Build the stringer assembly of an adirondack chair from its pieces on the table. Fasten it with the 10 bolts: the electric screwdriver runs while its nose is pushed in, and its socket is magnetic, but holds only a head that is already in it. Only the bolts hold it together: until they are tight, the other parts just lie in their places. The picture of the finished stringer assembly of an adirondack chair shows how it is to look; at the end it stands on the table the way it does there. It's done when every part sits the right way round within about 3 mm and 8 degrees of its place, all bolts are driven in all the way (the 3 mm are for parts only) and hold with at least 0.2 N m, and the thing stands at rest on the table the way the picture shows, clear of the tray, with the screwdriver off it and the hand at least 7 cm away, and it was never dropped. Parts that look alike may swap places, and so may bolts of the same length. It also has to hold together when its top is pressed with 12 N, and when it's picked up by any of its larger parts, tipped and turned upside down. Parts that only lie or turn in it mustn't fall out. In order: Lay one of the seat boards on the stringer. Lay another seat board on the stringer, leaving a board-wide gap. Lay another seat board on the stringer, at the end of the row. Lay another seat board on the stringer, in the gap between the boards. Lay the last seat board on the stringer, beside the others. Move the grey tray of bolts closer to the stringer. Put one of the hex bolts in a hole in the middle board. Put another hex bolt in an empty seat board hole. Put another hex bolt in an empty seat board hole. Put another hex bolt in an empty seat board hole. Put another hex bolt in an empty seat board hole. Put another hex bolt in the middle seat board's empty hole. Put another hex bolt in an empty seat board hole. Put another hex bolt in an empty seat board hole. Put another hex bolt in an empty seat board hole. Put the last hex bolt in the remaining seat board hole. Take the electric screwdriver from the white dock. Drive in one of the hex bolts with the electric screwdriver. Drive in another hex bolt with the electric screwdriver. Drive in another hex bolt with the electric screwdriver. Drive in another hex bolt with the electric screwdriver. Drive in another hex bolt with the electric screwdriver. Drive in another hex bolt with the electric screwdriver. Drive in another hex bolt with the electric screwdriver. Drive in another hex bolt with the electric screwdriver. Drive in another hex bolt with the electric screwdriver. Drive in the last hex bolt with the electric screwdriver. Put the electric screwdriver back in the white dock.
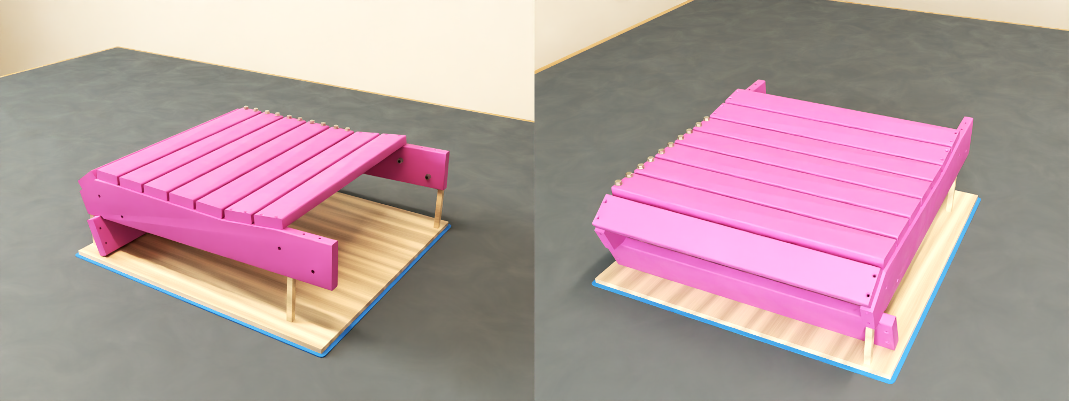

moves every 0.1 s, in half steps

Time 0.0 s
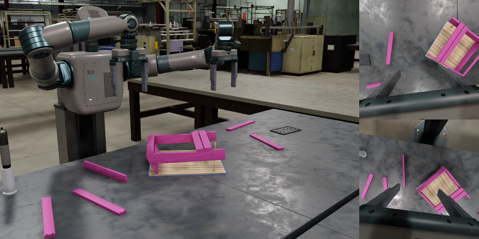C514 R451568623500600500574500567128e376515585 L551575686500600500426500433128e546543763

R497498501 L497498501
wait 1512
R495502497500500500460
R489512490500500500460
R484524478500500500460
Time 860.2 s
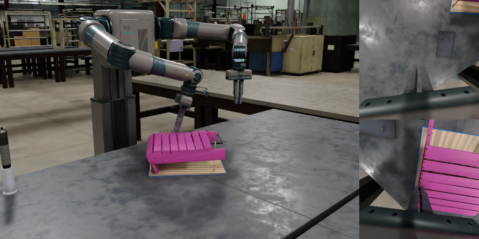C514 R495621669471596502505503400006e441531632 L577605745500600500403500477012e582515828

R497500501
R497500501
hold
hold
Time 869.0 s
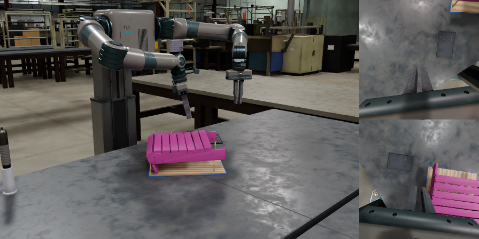C514 R512609687526597503504502400015e434532628 L577605745500600500403500477012e582515827

R555512555500502446500
R552518556500502446500
R552524557500500446500
R550530557502500447500
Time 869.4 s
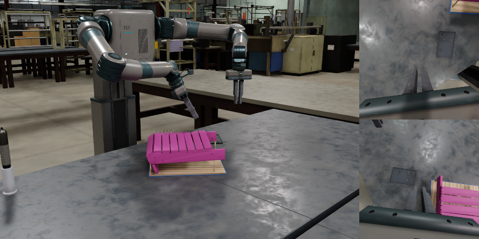C514 R521612695551586502503501400015e431544631 L577605745500600500403500477012e582515827

R549540558502500447500
R550550557502502447500
R551564555499502448500
R550574552500502451500
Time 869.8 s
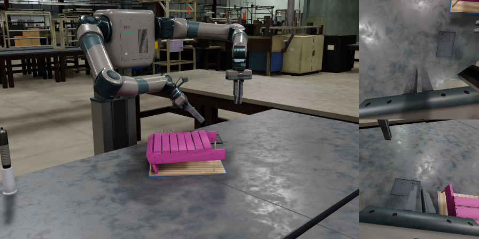C514 R529619704572569503503501400015e425563638 L577605745500600500403500477012e582515827

R540584545499500457500
R531586536500500464500
R519584525499500475500
R511576519499500484500
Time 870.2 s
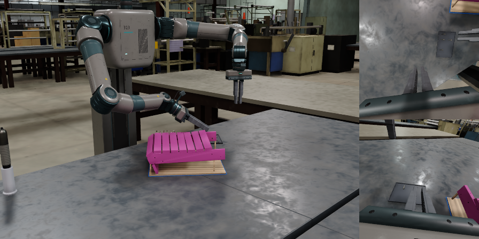C514 R535631710584554503503501400015e418580650 L577605745500600500403500477012e582515827

R504562511
R501546507500500496500
R499528502
hold
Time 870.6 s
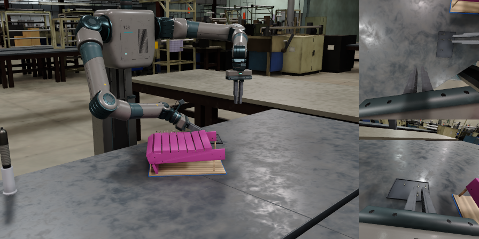C514 R536640712586551503503500400015e416586655 L577605745500600500403500477012e582515827

hold
hold
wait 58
R499502502
R498508504
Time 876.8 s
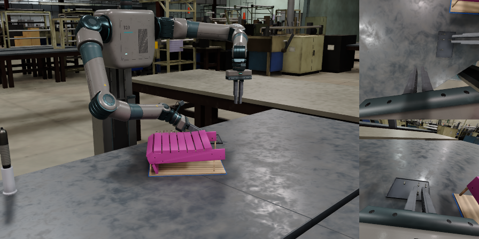C514 R536641711586551503503501400015e416586656 L577605745500600500403500477012e582515827

R498510504
R496512503
R498510499
R498508499
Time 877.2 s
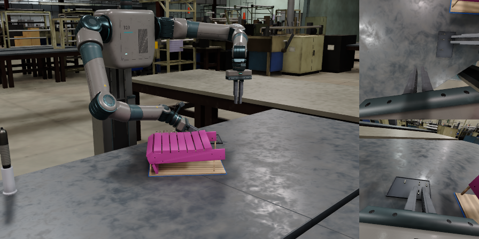C514 R536643712586550503503501400015e415587657 L577605745500600500403500477012e582515827

hold
hold
hold
R497500501500500500485
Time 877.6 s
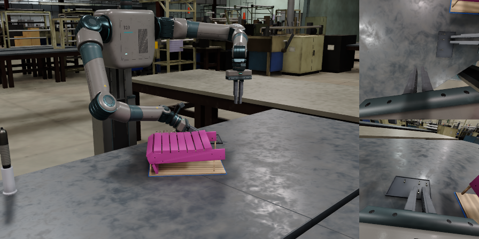C514 R536643712586550503503501400015e415587657 L577605745500600500403500477012e582515827

hold
hold
hold
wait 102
R498494499
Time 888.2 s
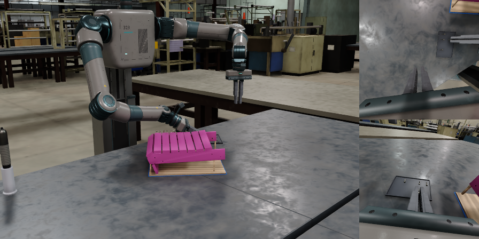C514 R536643712586550503503501400006e415588657 L577605745500600500403500477012e582515827

R496480498
R495460497
R495434497499500502500
R490414493498500508500
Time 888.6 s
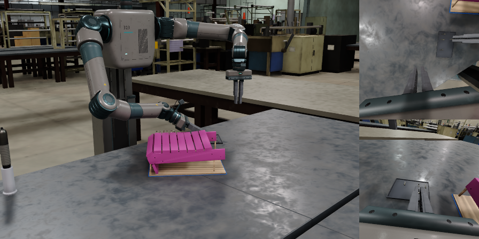C514 R536638711586551502503500400006e416586655 L577605745500600500403500477012e582515827

R482394482499500520500
R470390471498500530500
R455398460497500541500
R445412450497500550500
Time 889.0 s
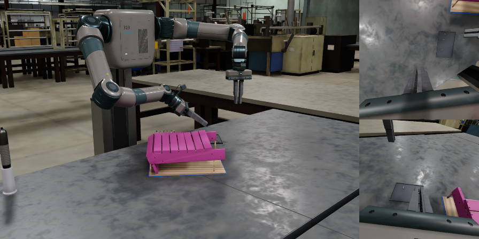C514 R532622707578563502502500400006e423572644 L577605745500600500403500477012e582515827

R440428445495500554500
R440438441496498556500e550362438
R443450440496498556500
R446460439498498557500
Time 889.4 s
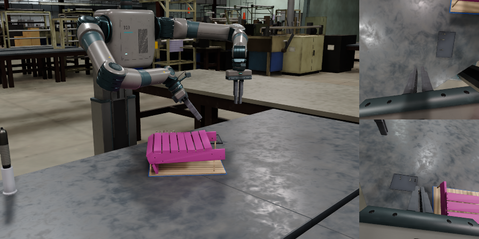C514 R523613698557582500503498400006e430552634 L577605745500600500403500477012e582515827

R446468439498500557500
R446474439498500557500
R448478440498500557500
R447482442498500557500
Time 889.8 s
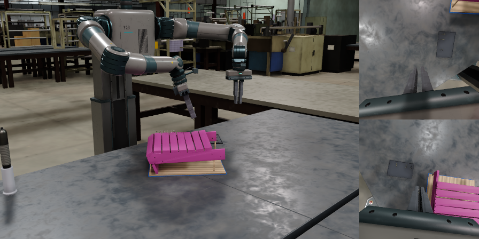C514 R516610689531595499504498400006e435536630 L577605745500600500403500477012e582515827

R446486439499500555500
R444492438499500555500
R444500438497500555500
R447510442498500553500
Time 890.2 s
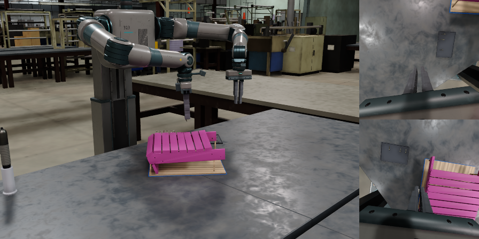C514 R508609679502600498505498400006e439527629 L577605745500600500403500477012e582515827

R453518447497500550500
R457526451498500544500
R464532460499500538500
R471536469499500529500
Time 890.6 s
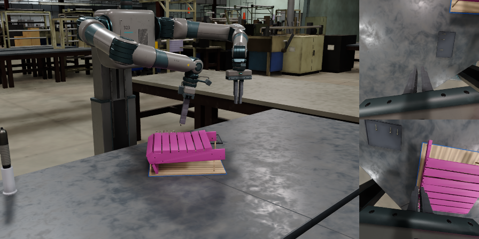C514 R502613672479598498505499400006e444526632 L577605745500600500403500477012e582515827

R477534479499500520500
R486528488
R490518493
hold
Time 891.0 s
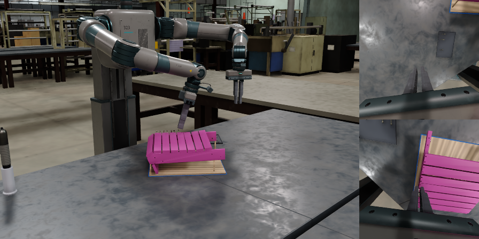C514 R500617670472596497505499400006e446529634 L577605745500600500403500477012e582515827

hold
hold
hold
R497498501
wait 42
R496502498
R497504496
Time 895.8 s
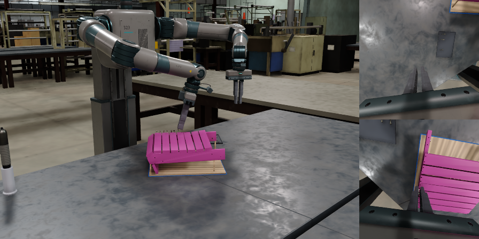C514 R500618670472596497505499400006e446529634 L577605745500600500403500477012e582515827

R496506498
R496506498
hold
R497504501
